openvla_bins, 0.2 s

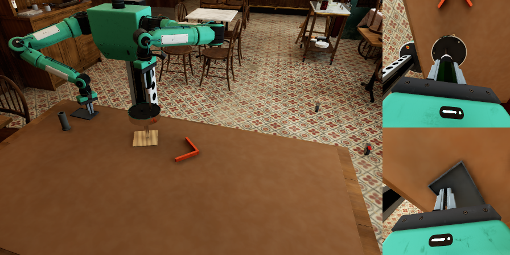R -634 -101 1586, -1 81 58, -71 41 -57, 6. L -209 -211 1196, -1 81 59, -48 51 -71, 33. Base. Camera 864, 0 -81 -59

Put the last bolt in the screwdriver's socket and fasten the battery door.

132 131 125 128 128 128 8 128 128 128 128 128 128 1 128 128 128
